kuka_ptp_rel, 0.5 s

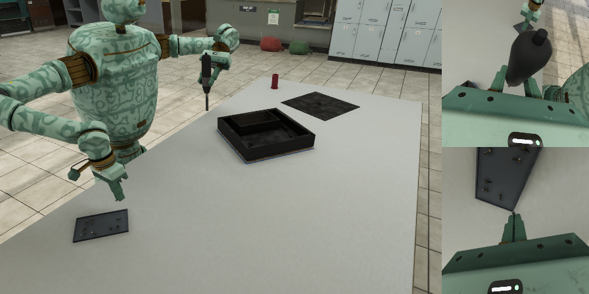R joints 117 82 -118 108 112 -78 -35, 460 -429 818, 12 12 -99, -98 16 -10, 2. L joints 102 39 -71 105 133 -72 -5, 500 13 1057, 0 -77 -64, -100 0 0, 35. Torso joints 221. Base. Camera 1085 -910 1407, -43 75 -50, 87 49 0

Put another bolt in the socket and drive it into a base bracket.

R: PTP_REL {A1 -4.83, A2 2.99, A3 4.32, A4 14.13, A5 -8.86, A6 19.59, A7 -33.42}
R: GRIP(0.0)
L: PTP_REL {A1 -0.16, A2 -0.09, A3 -0.06, A4 0.07, A5 -0.29, A6 0.20, A7 0.00}
L: GRIP(0.0)
